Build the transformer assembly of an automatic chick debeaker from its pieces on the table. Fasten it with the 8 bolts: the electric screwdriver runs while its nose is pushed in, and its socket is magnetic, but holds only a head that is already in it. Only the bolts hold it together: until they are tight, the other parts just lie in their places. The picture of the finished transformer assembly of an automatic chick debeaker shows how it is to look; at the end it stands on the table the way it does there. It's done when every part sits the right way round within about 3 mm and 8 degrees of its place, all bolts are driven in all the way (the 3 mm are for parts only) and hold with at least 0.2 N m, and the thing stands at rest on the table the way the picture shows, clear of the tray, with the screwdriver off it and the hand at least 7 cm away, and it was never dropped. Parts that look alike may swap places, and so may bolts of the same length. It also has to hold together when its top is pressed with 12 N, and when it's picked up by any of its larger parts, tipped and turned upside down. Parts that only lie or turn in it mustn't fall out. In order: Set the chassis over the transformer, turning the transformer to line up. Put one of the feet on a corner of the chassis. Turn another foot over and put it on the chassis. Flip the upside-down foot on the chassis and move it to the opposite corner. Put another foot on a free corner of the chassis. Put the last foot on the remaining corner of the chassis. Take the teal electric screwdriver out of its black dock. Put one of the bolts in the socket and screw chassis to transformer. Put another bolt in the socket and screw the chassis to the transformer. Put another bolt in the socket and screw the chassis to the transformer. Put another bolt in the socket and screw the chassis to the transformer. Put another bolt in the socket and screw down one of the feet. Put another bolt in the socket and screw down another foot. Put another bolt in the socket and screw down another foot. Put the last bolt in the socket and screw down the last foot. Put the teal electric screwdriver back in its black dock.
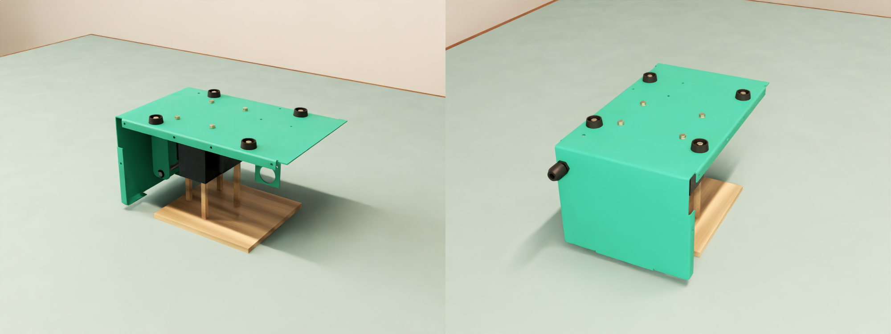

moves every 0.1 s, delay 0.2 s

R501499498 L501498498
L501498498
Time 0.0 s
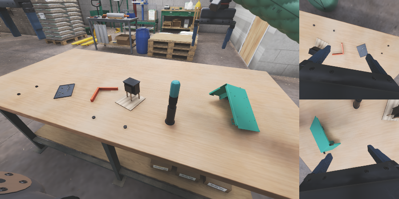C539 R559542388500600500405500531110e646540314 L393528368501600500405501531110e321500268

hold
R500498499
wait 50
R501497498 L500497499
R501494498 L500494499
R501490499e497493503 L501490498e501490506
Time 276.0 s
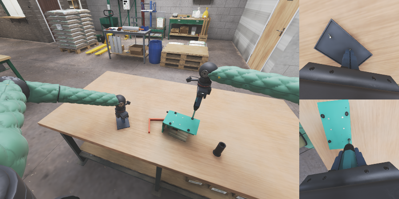C539 R571629396499600500532500595034e657561303 L445693414500600500569500428001e354574351

hold
R501502499
hold
L500500499500500500508
hold
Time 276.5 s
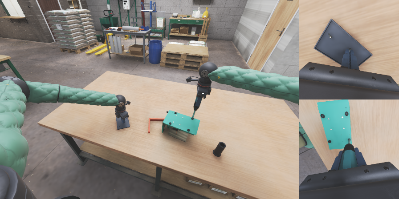C539 R571629396499600500532500595034e657561303 L445693414500600500569500428002e354574351

R501502498
hold
R501502499
hold
R500502498
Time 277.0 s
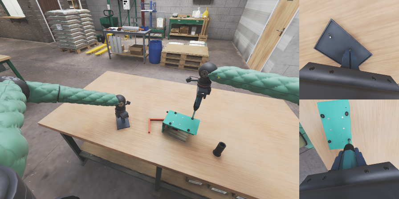C539 R571629396499600500532500595034e657561303 L445693414500600500569500428002e354574351

R501502498
hold
hold
R501502498
hold
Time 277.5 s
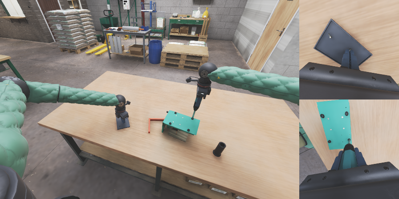C539 R571629396499600500532500595034e657561303 L445693414500600500569500428002e354574351

hold
hold
hold
hold
hold
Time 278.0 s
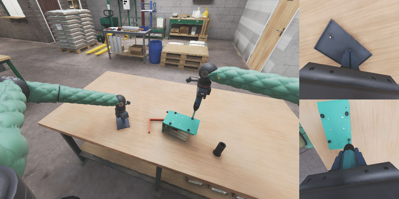C539 R571629396500600500532500595034e657561303 L445693414500600500569500428002e354574351

hold
hold
hold
hold
hold
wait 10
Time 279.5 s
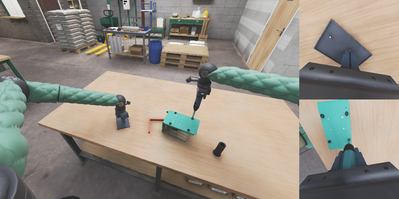C539 R571629396499600500532500595034e657561303 L445693414500600500569500428002e354574351

hold
hold
hold
hold
hold
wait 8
